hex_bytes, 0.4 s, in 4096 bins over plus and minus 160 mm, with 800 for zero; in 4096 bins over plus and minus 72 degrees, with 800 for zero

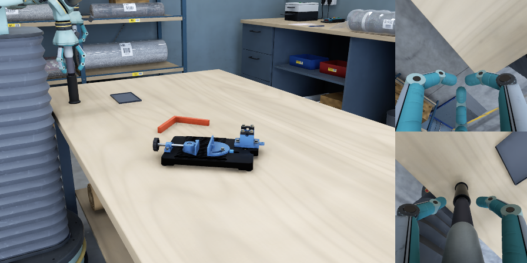R -514 293 1562, 1 100 3, 74 1 -68, 61, tips 0 -38 146, 34 20 146, -34 19 146. L -577 240 1891, -1 100 0, 30 0 -95, 17, tips 0 16 133, 15 -9 133, -14 -8 133. Base. Camera 438, 0 34 94, 100 1 0

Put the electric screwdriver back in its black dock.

80B7F85D580080080090A800800800800800800800800800800800800800800800E23800800800800800800800800800800800800
